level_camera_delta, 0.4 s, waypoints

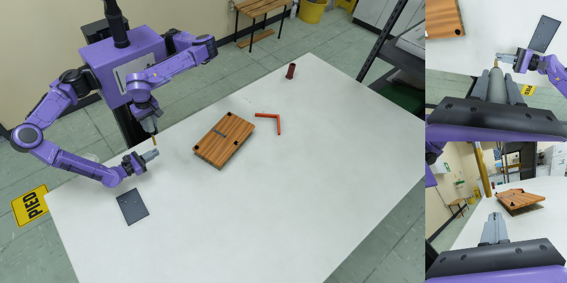R -253 985 691, 78 3 63, 63 1 -78, 3. L -247 808 699, 1 100 0, -79 0 -61, 32. Base. Camera 1088, 0 79 61, 100 0 0

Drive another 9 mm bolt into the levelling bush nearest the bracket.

R500500500500500500503 L500524496500500500468 B500500500
